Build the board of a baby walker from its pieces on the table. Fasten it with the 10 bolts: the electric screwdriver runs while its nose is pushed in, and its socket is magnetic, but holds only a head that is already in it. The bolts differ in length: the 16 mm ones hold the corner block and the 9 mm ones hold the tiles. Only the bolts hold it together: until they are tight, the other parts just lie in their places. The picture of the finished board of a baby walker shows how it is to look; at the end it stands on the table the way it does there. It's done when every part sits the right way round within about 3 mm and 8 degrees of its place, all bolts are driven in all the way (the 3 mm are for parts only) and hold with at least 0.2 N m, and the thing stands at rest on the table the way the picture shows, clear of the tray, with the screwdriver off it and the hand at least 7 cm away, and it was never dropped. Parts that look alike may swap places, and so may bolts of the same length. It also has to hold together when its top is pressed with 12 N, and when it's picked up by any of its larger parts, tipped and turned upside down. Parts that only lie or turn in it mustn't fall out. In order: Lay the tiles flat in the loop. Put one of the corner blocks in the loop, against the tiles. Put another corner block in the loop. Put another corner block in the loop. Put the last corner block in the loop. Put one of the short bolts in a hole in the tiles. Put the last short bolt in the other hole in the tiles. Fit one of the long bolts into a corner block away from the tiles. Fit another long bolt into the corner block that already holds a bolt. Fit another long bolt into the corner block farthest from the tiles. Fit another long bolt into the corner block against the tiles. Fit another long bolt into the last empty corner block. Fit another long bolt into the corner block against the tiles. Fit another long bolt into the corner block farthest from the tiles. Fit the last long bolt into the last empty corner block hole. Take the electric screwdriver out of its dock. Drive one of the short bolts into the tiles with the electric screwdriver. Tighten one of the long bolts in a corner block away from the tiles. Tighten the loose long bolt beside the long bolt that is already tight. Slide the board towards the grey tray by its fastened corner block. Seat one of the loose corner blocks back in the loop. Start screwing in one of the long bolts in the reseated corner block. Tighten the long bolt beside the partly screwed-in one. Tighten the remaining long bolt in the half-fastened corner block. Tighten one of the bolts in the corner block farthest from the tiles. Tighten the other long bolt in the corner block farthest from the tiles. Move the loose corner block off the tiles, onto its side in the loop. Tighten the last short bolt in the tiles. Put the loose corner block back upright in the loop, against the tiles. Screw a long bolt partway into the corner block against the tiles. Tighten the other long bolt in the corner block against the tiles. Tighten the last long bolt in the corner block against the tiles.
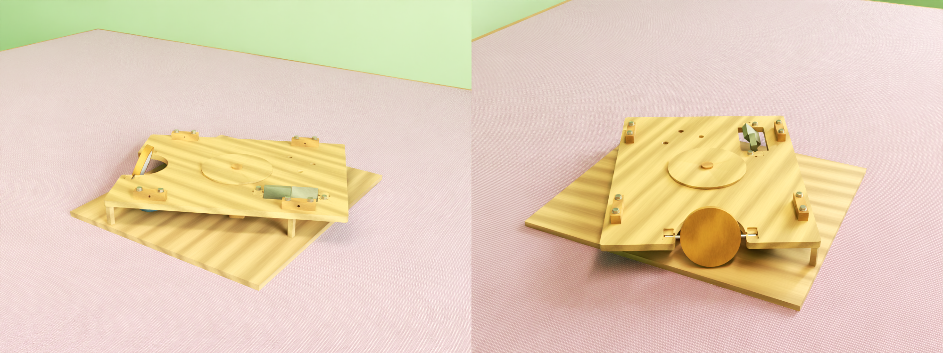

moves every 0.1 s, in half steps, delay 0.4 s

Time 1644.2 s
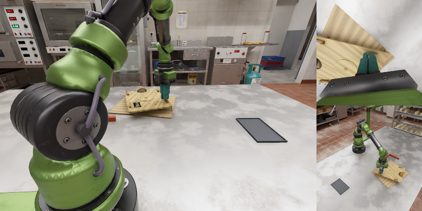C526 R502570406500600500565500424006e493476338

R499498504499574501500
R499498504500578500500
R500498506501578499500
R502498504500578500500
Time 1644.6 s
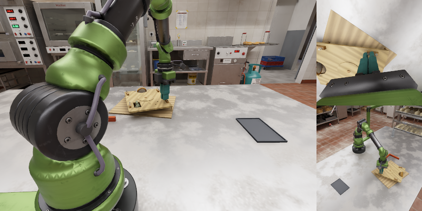C526 R502570407501600501550500414006e492475339

R502498504500578500500
R502498504500578500500
R502498504500576500500
R503498503500576500500
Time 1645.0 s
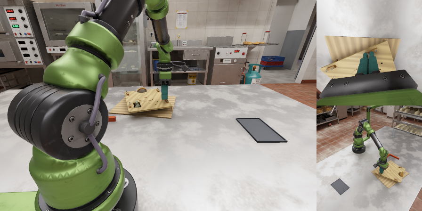C526 R502570407500600500504500400006e488475340

R503498503501578499500
R503500503500578500500
R503500503500578500500
R504500501500578500500
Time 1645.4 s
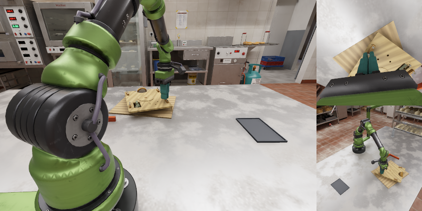C526 R502570408500600500443500418006e485475342

R504500501500578500500
R503500500500576500500
R503500500500576500500
R501500499500578500500
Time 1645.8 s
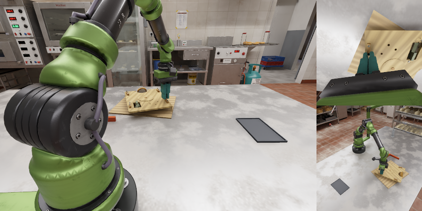C526 R503570409500600500407500462006e482476344

R501500499500578500500
R501500499500578500500
R501500499500578500500
R501500499501578501500
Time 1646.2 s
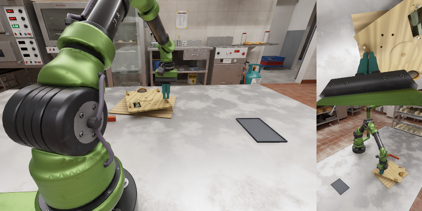C526 R504570409500600500402500518006e478476345

R500500497501576501500
R500502497500576500500
R500502497500578500500
R500502497500578500500
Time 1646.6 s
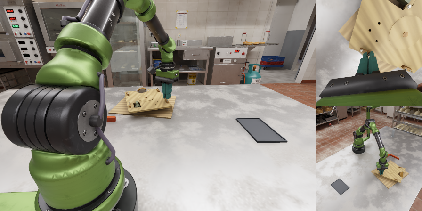C526 R505570408501600500428501569006e474477346

R499502499501568499500
R499502499501552499505
R499502499501532501500
hold
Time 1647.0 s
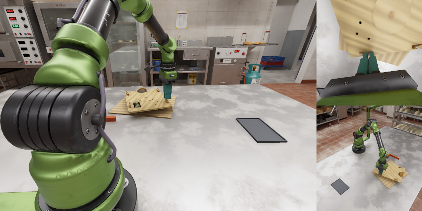C526 R505570408500600500476500597006e471477348

R499502501500502500500
hold
R500500500
hold
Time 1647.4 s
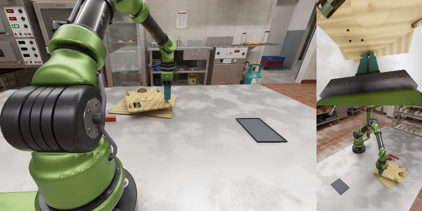C526 R505570407500600500516500599006e468478348

R500498500500490500500
R501498501500474500500
R501498501500454500500
R500500503500436500500
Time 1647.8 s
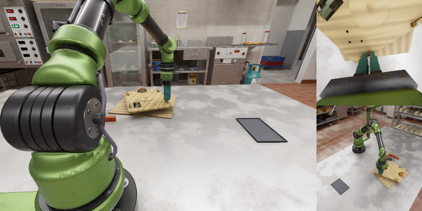C526 R505570407500600500517500599011e468478348

R499502504500426500500
R499502504500422500500
R499500504500422500500
R499498504500422500500
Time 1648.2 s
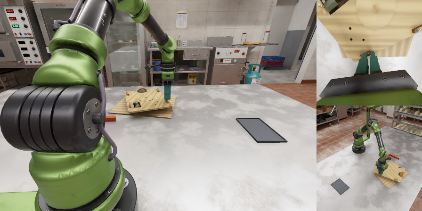C526 R505570407500600500498500600011e469477348

R497498503500422500500
R497500500500422500500
R497500500500424500500
R496500502500424500500
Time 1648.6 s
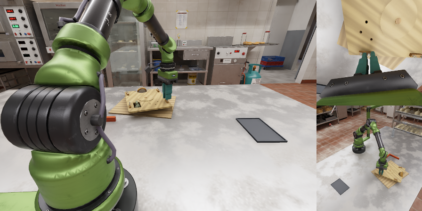C526 R505570408500600500446500584011e473477347

R496500502500422500500
R496500502500422500500
R494500500500422500500
R496500499500422500500
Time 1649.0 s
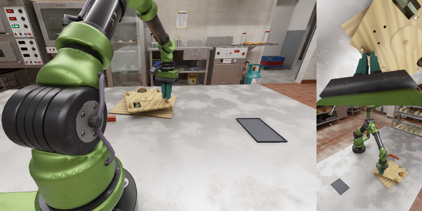C526 R504570409500600500409500541011e477476345

R497500497499424499500
R496500496499424499500
R496500496500422500500
R497500497500422500500
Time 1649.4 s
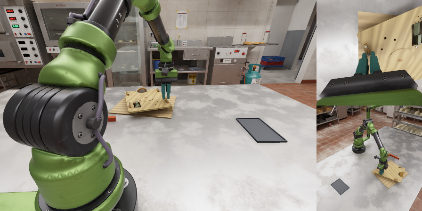C526 R503570409500600500401500484011e480476344

R499500499500422500500
R500502497500424500500
R500502497500424500500
R500500497500422500500
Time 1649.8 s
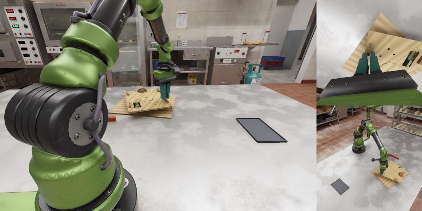C526 R502570408500600500425500433011e484475342

R498500496500422500500
R500500494500422500500
R501500496500422500500
R503500497500424500500
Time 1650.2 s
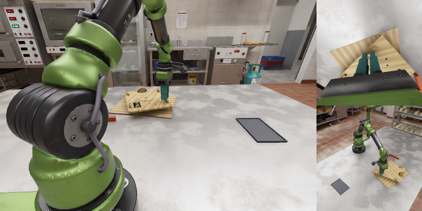C526 R502570408500600500473500404011e487475341

R501500499500434500500
R501500499500448500500
R499500499500468500500
R501500499499486499500
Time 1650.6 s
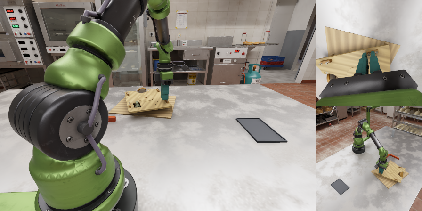C526 R502570407500600500530500405011e491475339

R500500500
hold
hold
hold
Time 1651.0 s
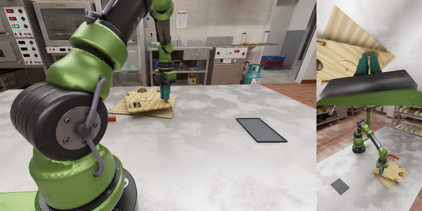C526 R502570406500600500564500423011e493476338

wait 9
R500500500500500500497
R500500500500500500508
hold
hold
R499500501501500501497
R499500501501500501497
